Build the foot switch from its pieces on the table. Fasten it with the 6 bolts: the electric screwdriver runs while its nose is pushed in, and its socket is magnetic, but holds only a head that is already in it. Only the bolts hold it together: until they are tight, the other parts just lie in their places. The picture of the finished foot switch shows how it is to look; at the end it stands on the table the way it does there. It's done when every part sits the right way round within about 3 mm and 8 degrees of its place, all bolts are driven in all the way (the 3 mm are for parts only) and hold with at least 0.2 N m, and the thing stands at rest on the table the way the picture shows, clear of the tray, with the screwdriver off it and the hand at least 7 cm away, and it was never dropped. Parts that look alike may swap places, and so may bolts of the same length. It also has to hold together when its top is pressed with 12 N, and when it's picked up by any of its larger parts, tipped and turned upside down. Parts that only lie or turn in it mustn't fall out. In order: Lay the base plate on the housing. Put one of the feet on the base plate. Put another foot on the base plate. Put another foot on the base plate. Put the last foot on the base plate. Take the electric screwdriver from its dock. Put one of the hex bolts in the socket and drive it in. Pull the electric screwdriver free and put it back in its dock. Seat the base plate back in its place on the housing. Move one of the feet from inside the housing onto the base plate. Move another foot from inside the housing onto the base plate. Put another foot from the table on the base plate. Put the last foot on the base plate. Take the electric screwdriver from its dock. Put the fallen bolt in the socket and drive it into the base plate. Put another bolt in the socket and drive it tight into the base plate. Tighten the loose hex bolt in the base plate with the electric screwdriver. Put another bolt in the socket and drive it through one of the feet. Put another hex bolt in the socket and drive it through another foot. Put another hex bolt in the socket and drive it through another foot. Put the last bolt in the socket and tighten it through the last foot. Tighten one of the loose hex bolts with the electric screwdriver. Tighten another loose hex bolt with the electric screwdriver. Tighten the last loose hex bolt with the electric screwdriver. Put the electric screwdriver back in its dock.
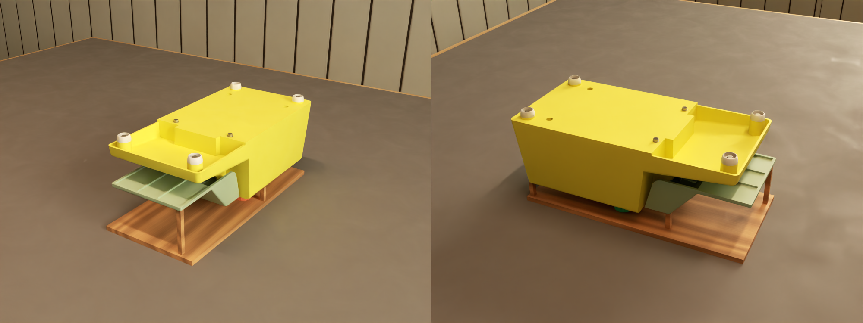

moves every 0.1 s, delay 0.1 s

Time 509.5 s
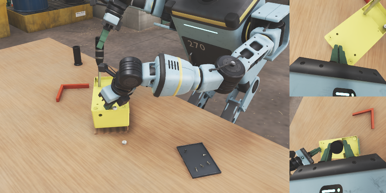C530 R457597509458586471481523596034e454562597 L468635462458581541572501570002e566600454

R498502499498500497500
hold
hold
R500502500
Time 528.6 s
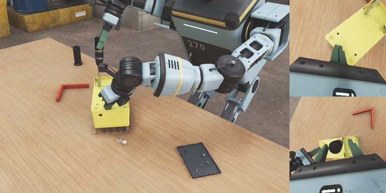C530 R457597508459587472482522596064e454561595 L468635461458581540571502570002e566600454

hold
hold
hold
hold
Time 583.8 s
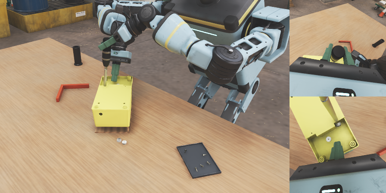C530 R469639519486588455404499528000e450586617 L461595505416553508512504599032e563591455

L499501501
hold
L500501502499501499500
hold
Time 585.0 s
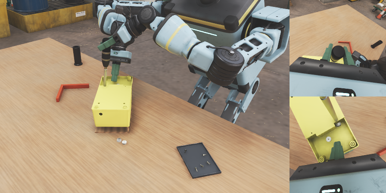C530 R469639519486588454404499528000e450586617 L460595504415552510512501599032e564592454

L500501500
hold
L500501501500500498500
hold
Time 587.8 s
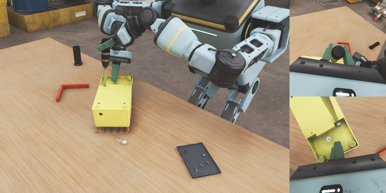C530 R469639519486588454404499528000e450586617 L460594502415550512512497599032e565594453

hold
hold
hold
hold
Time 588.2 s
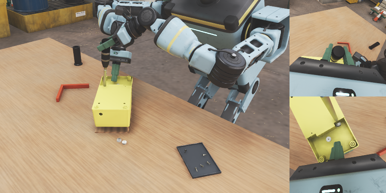C530 R469639519486588454404499528000e450586617 L460594502415550512513497599033e565594453

hold
hold
hold
hold
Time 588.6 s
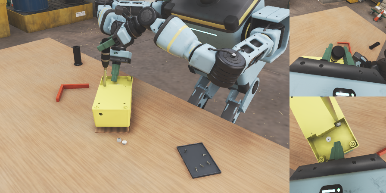C530 R469639519486588454404499528000e450586617 L460594502415551512512497599032e565594453

hold
hold
hold
hold
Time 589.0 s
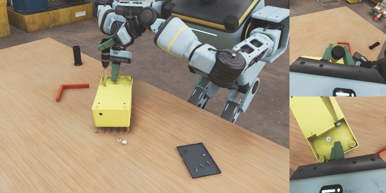C530 R469639519486588454404499528000e450586617 L460594502414550512512497599032e565594453

hold
hold
hold
hold
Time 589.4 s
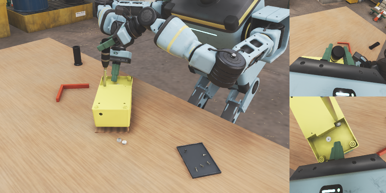C530 R469639519486588454404499528000e450586617 L460594502415551512512497599032e565594453

hold
hold
hold
hold
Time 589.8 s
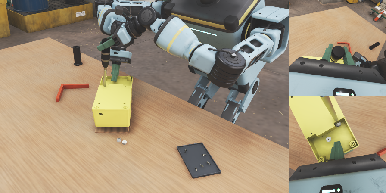C530 R469639519486588454404499528000e450586617 L460594502414550512512497599032e565594453

L500503499
L500503499502500498500
L499503498503500498500
L499502498
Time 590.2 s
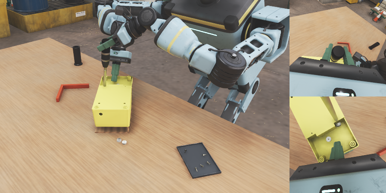C530 R469639519486588454404499528000e450586617 L460594502414550512512496599032e566594453

L499502498503501498500
L499502498
hold
hold
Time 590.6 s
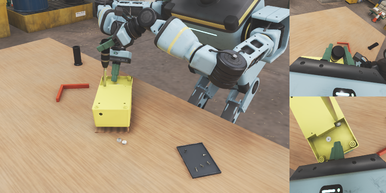C530 R469639519486588454404499528000e450586617 L460594501415550514513495599032e566594453

hold
hold
hold
L500502500502500498500
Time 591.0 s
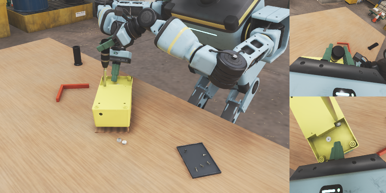C530 R469639519486588454404499528000e450586617 L460594501414550514513495599032e566594453

L500502499
L500502498502500498500
L500502498503500498500
L500502498
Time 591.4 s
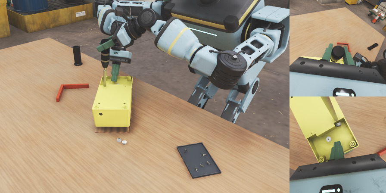C530 R469639519486588454404499528000e450586617 L460594501414549514513494599032e566595452

R499515502 L500502498503501498500
L499503497503501498500
L500502497503500499500
hold
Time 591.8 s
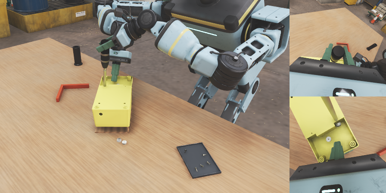C530 R469639519486588454404499528000e450586617 L459594500414549516513492599032e567596452

hold
hold
hold
hold
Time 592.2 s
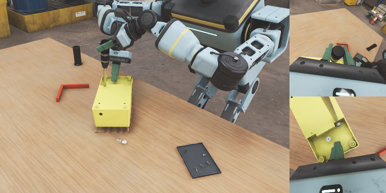C530 R469639519486588454404499528000e450586617 L460594500414548515513491599032e567596452

R499516502 L500503498502501498500
L499503497503501497500
R500517502 L500503497504500497500
L500503497504500498500
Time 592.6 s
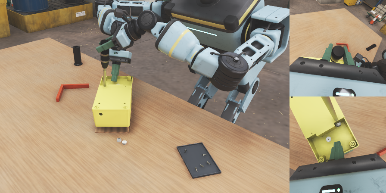C530 R469639519486588454404499528000e450586617 L459594499414548516513490599032e567596452

L500503497504500498500
L500503496504500498500
hold
hold
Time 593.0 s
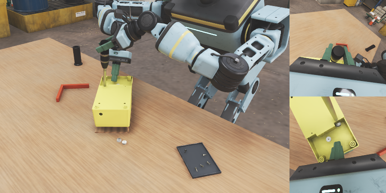C530 R469639519486588454404499528000e450586617 L459594499414547517513488598033e568597451

hold
hold
hold
L500503497
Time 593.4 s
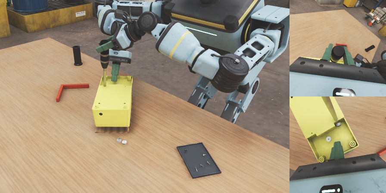C530 R469639519486588454404499528000e450586617 L459594499413546517513488598033e568597451

L500502496503501497500
R499517502
L500502495503500498500
L500502494
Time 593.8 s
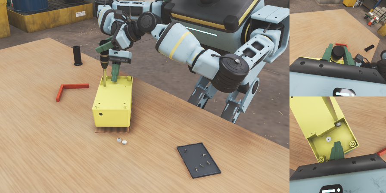C530 R469639519486588454404499528000e450586617 L459594499414547518514487598033e568597451

L500502494504500499500
hold
hold
hold
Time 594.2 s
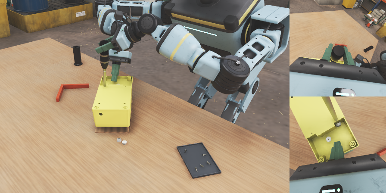C530 R469639519486588454404499528000e450586617 L459594498413545519514485598033e568599451

hold
hold
hold
L500503494502500497500
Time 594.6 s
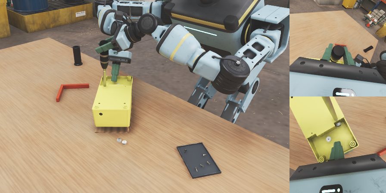C530 R469639519486588454404499528000e450586617 L459594498413545519514485598033e569599451

hold
L500502493503500497500
L500502492
L500502492503500498500
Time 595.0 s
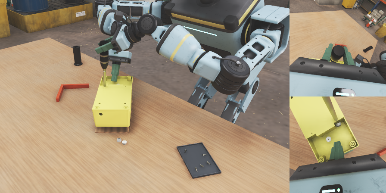C530 R469639519486588454404499528000e450586617 L459594498413545520514484598033e569599451

L499502492
L499503492503499498500
L499502494
hold
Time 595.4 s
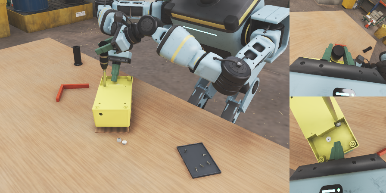C530 R469639519486588454404499528000e450586617 L459594496413545521514482597033e569599450

hold
R499517502
hold
L499502497502501499500
